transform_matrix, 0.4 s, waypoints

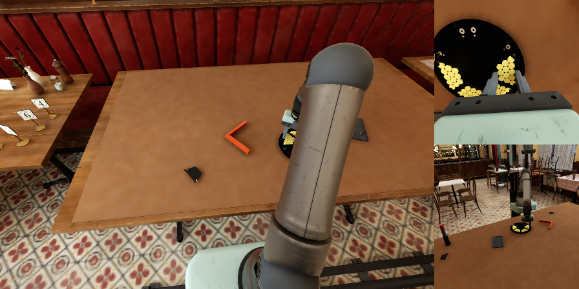R 530 -240 26, 0 0 -100, 51 86 0, 37. Base. Camera 9 141 652, 63 -7 -77, -12 -99 0
matrix: -0.858 0.514 0.001 0.530 0.514 0.858 0.002 -0.240 0.000 0.002 -1.000 0.026; gripper: 0.037
base: 0.000 0.000 0.000

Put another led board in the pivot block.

matrix: -0.853 0.522 0.001 0.530 0.522 0.853 0.001 -0.240 -0.001 0.002 -1.000 0.023; gripper: 0.034
